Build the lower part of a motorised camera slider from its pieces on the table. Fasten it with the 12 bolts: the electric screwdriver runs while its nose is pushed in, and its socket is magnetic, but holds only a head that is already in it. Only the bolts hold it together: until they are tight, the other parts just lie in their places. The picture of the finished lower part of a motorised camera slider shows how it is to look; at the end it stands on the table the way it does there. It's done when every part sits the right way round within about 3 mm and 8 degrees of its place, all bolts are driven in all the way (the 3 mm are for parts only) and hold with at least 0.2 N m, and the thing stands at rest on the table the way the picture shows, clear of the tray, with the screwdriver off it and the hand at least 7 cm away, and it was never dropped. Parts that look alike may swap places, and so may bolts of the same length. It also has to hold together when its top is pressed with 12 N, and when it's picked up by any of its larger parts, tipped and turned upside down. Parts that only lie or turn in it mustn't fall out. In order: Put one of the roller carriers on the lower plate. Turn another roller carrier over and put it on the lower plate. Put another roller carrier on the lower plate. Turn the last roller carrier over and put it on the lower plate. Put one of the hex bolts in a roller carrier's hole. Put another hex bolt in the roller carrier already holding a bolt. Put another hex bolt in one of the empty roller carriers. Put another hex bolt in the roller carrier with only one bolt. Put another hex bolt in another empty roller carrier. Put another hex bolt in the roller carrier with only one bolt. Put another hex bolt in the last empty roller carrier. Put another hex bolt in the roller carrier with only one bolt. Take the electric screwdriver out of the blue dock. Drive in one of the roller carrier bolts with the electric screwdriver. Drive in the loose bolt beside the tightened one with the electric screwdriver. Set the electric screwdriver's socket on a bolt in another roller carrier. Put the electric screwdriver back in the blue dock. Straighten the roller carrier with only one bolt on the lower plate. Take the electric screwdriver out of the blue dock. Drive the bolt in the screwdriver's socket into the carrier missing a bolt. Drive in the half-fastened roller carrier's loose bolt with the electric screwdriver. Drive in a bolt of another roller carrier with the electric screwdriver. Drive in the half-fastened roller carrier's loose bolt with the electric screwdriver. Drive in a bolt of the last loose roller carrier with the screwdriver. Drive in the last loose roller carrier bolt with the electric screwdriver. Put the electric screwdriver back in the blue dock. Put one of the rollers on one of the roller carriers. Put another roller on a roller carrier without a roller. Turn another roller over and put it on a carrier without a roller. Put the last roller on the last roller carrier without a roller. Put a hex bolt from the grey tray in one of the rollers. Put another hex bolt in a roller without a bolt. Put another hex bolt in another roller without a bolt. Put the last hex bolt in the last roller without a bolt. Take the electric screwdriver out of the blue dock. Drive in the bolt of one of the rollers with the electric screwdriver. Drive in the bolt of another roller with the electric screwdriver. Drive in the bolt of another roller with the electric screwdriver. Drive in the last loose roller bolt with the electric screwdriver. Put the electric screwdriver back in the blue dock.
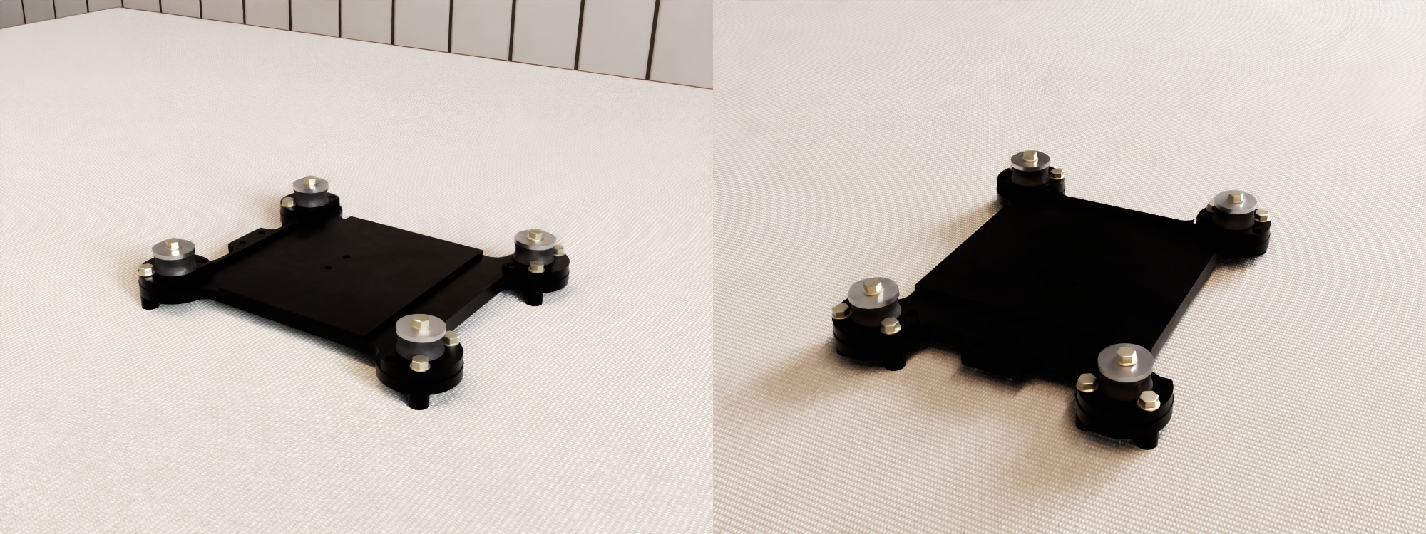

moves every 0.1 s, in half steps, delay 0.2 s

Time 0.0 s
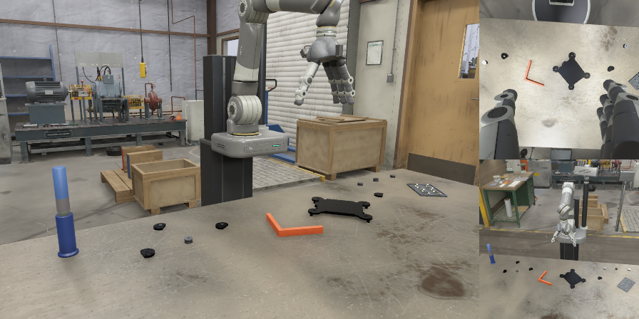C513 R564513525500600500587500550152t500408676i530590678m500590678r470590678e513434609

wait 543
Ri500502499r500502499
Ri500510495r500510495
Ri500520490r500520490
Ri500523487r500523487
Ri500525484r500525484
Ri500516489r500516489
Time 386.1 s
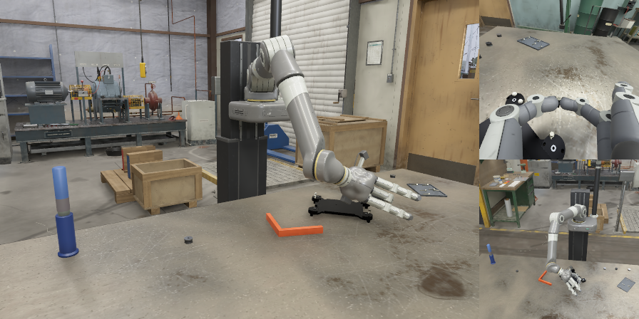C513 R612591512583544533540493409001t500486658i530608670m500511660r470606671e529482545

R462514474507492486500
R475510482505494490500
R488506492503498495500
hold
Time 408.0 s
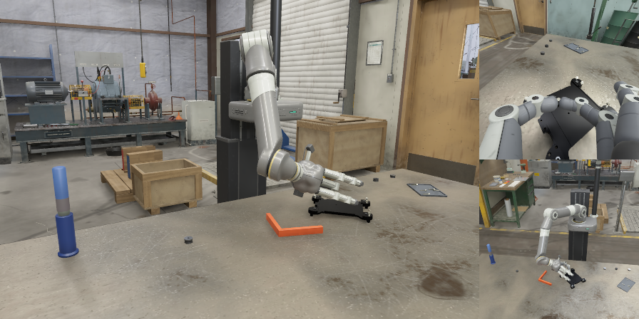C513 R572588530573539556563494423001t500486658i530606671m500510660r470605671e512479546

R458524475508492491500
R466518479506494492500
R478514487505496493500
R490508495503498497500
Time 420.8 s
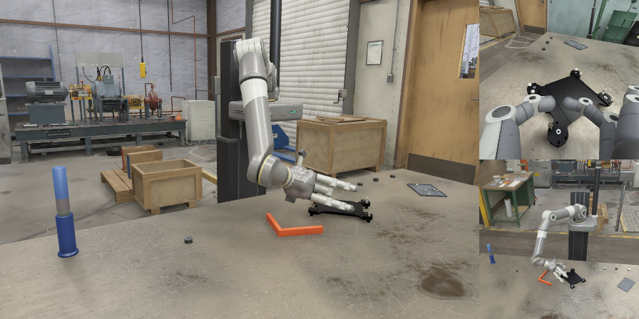C513 R570589527573543553561493421012t500481658i530622659m500517660r470624657e510478546

R592484538486528527500t500506497i500495504m500490495r500493506
R593488539486528527500t500505498i500492506m500493497r500492506
R590490539489526527500t500499502i500505495m500504503r500505496
R589494537490526529500t500497502i500508493
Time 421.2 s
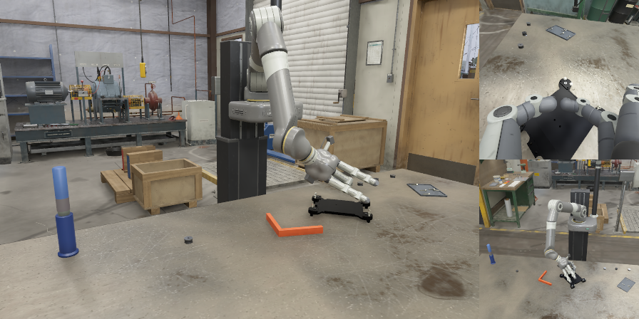C513 R590585534572562532544495410003t500485656i530620661m500510657r470620661e523454554

R593496536490528529500
R593496539492528528500
R582496535492524525500
R571498529495520522500
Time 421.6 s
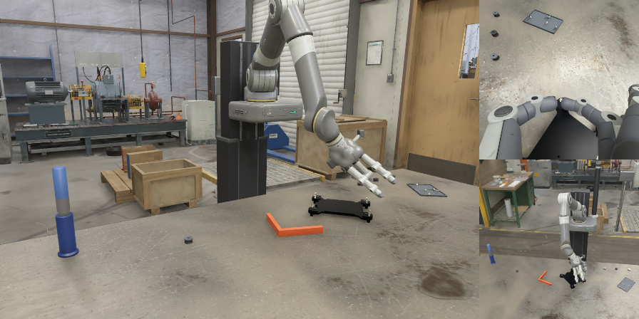C513 R610584542561578513525496403006t500484657i530624658m500513660r470624658e541440564

R565498524497516521500
R559496521497514518500e575488552
R552498519497514515500
R546498514499514514500e573496559
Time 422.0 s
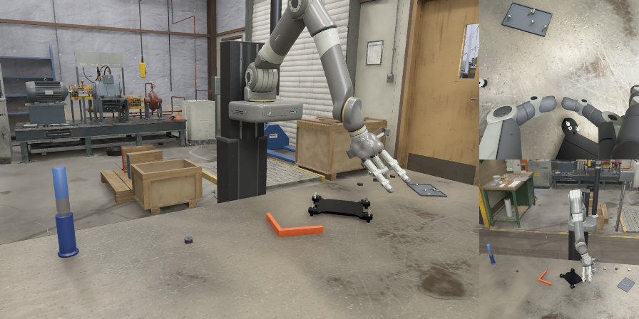C513 R627584549546589501509497400007t500484658i530625657m500514660r470625657e563434578

R547498518499512514500
R548500520499512514500e580504573
R548504520500512516500
R547506518500514516500e576520577
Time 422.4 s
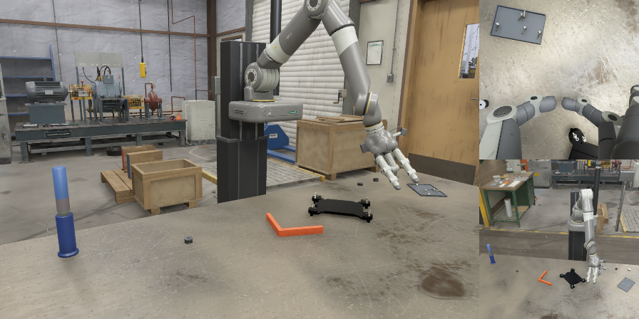C513 R638584553536593496499497400007t500484658i530625657m500514660r470625657e580434592

R549506521500514516500
R558508522501516517500e572538576
R572516526502520521500e575556573
R580524527505522525500
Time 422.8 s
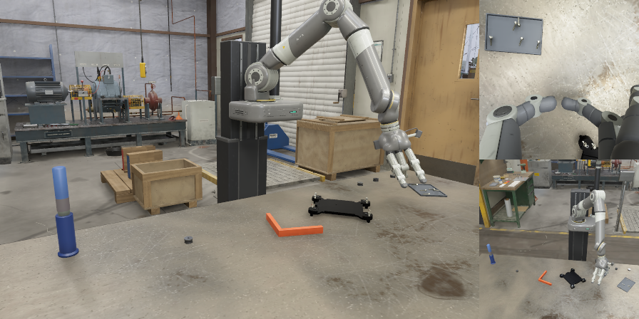C513 R648585557525597494488497401007t500484658i530625657m500514660r470625657e596440608

R584528528506524526500
R583528530505524525500
R576528528505520522500
R561524522507516518500
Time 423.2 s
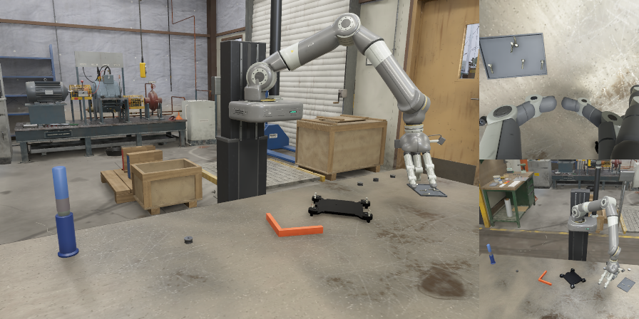C513 R666590563505600496471498404007t500484658i530625657m500514660r470625657e612460622

R539516515505512512500
R521508506
R508502504502502499500
hold
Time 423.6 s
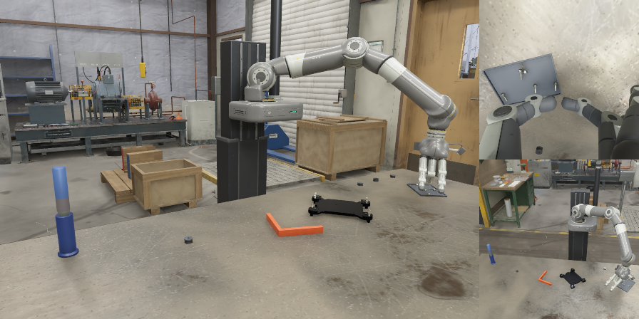C513 R677595567492600500461497408007t500484658i530625657m500514660r470625657e617475622

hold
hold
hold
hold
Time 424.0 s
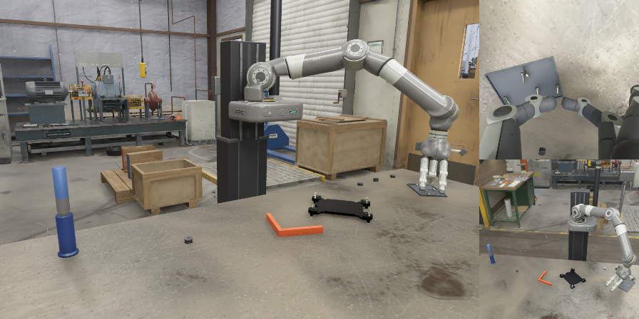C513 R678595567493600500460498408007t500484658i530625657m500514660r470625657e617475621

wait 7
R500500500
hold
hold
hold
R500504500
R504514499500498500500
R509524498
R509532498500498500500
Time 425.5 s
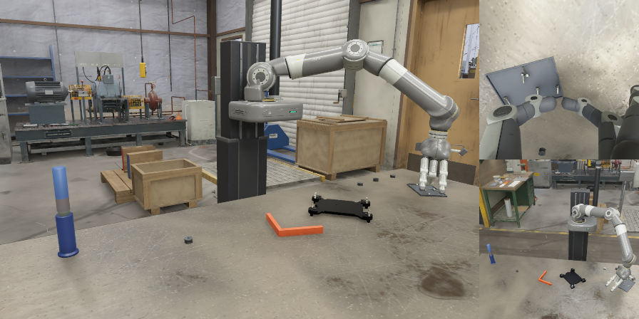C513 R678596567493600500461498408007t500484658i530625657m500514660r470625657e617477621

R507530499500498500500
R504524499
R502516499
R499514498
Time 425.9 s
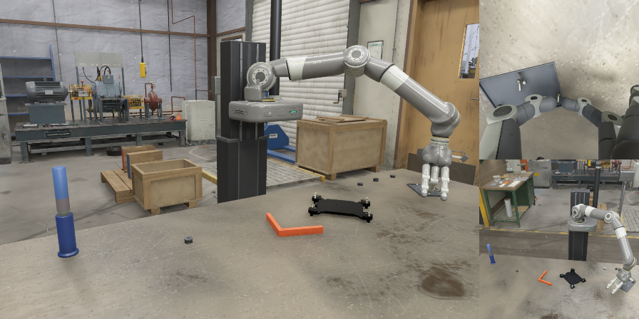C513 R680602567493600500462498407007t500484658i530625657m500514660r470625657e618483619

R500510500
R500504500
hold
hold
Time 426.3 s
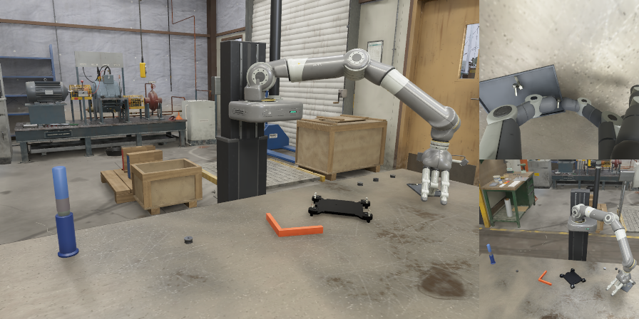C513 R680605567493600500462498408007t500484658i530625657m500514659r470625657e618485619

Rm500501501
Rt500506500m500496501
hold
Rt500505500
R500502500t500499500m500500501
Rt500500499i500497503m500498499r500498501
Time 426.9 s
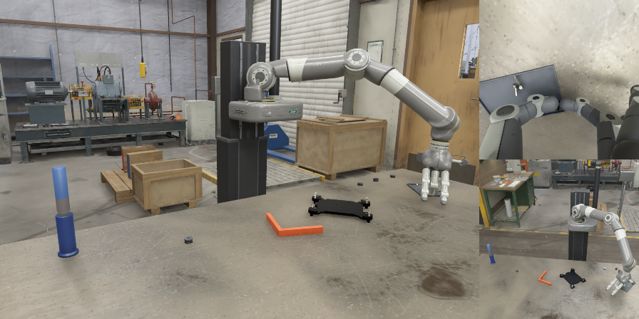C513 R680604567493600500462498408000t500488658i530625657m500510660r470625657e618484619

Ri500494505r500497503
R500500500r500496503
Rt500501500m500499500r500493505
Ri500496503r500495504
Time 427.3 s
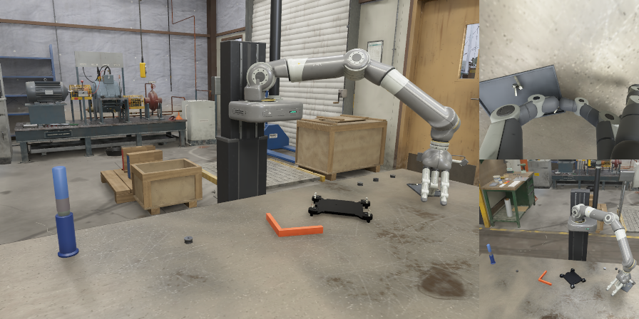C513 R680605567493600500462498408000t500488657i530619661m500509659r470622659e618484619

Ri500496503r500495504
hold
hold
hold
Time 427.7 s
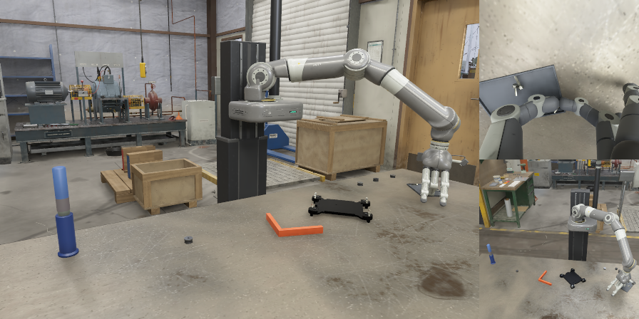C513 R680605567493600500462498407000t500488657i530615665m500509659r470615665e618484619

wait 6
Rt500499500i500503498m500501500r500504497
Rt500496500i500508494m500504501r500508494
Rt500495500i500509493m500505501r500510492
Rm500505501
Ri500503497m500504501r500503497
Rm500503501
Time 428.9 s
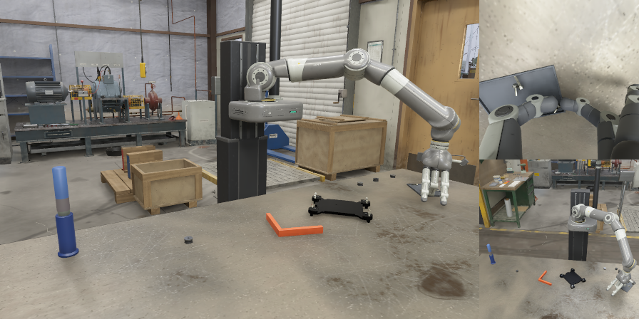C513 R680604567493600500462498408006t500484657i530623658m500513660r470624658e618484619

hold
Ri500503497
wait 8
Rm500500501
hold
hold
hold
hold
hold
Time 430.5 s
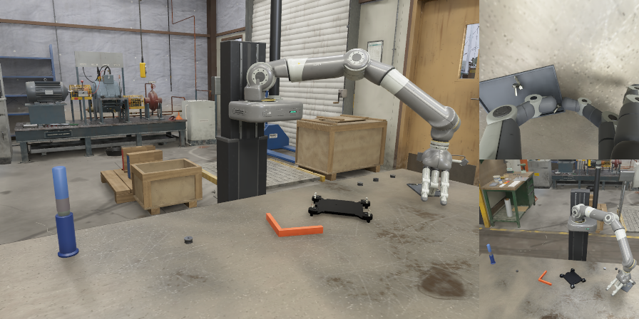C513 R680604567493600500462498408008t500483657i530622659m500514660r470625657e618484619

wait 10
Rm500501500
Rm500500499
Rm500500499
Rm500499500
Rm500500501
hold
R500498500
R500488500
R498476501
R500466513499502498500
R502462530496506495500
R505468546493510495500
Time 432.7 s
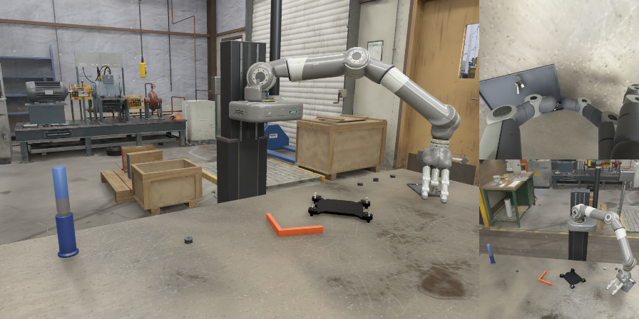C513 R680602567493600500462498407008t500483657i530622659m500515660r470625657e618482619

R501480554493510495500
R501490541495508497500
R501494523496506498500
R499498508
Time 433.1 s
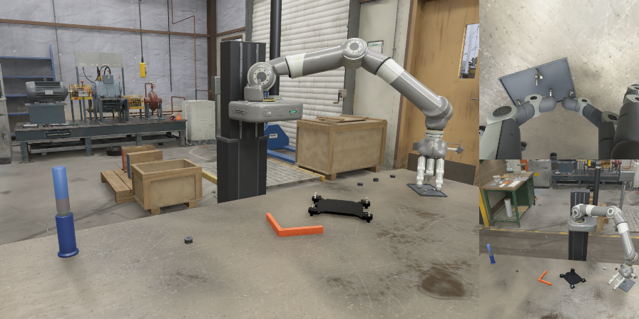C513 R681595576497600497456496410008t500483657i530622659m500515660r470625657e617472629

R500500503
hold
hold
hold
hold
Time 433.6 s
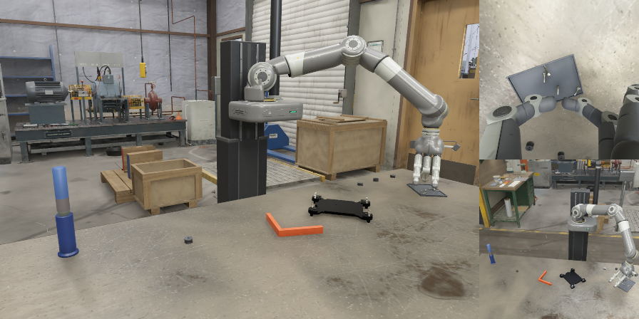C513 R681595579498600495454494411008t500483657i530622659m500515660r470625657e617470633

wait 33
R503510497
R505522496500498500500
R507530496502496499500
R509530495
R506526498500498500500
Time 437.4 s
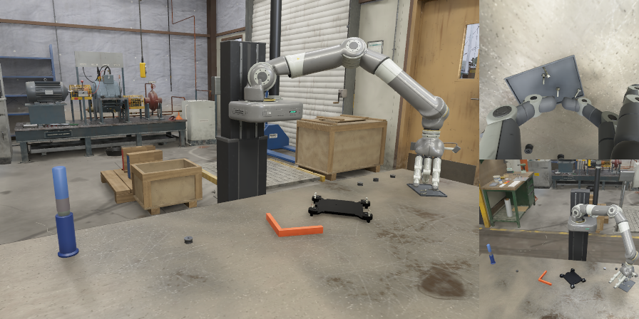C513 R682598579498600495455495411008t500483657i530622659m500515660r470625657e618474631

R503520500
R500514500
R499510498
R499506498
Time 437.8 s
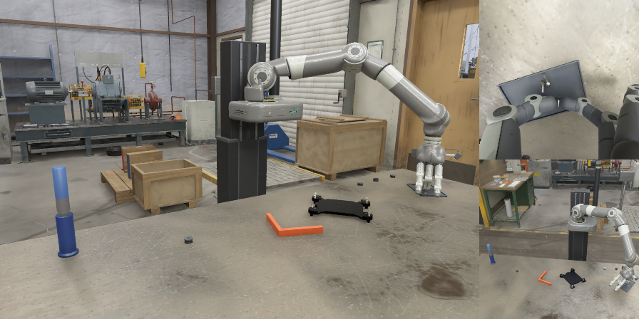C513 R683603578497600495456495410008t500483657i530622659m500515660r470625657e619478630

hold
R498500501
hold
R500500500t500502501i500502498m500497500
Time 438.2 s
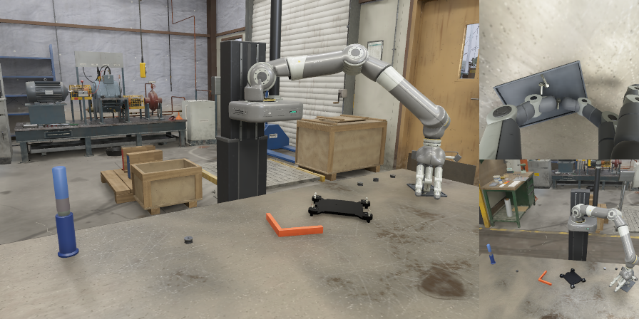C513 R683605578498600495456495410008t500483657i530622659m500515660r470625657e619479630

Rt500505501m500495500
Rm500495499
Rt500505500i500503497m500494500
Rt500500499i500503497m500498499r500499501
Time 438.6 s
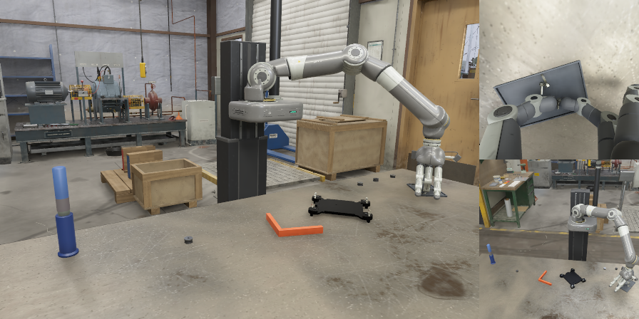C513 R683605578498600495456495410003t500485658i530621660m500512661r470625657e619479630

Ri500501499r500495504
Rt500500498i500499500m500498498r500493506
Rr500493506
Ri500500499r500495504
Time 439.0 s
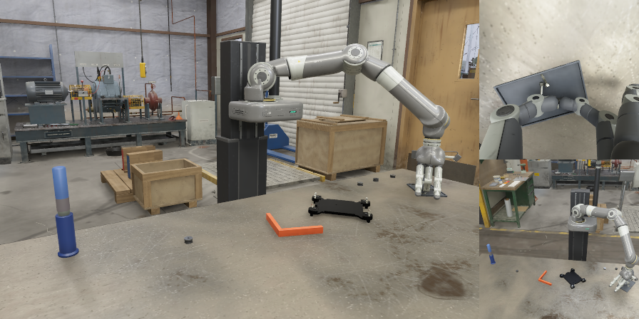C513 R682604578498600495456495410002t500486658i530620661m500511660r470622659e619479630

Rr500496503
Ri500504497
hold
hold
